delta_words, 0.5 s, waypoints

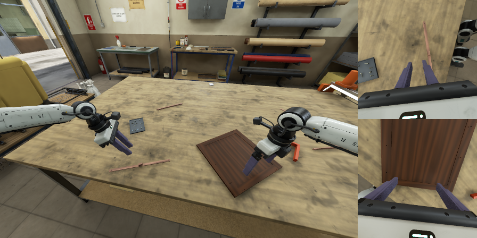R 343 481 279, 0 100 0, 91 0 42, 128. L -243 477 364, 35 93 7, 20 0 -98, 34. Base. Camera 1316, 0 62 78, 100 0 0

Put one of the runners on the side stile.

L right 52 down 36 near 41 tipaway 0 close 11
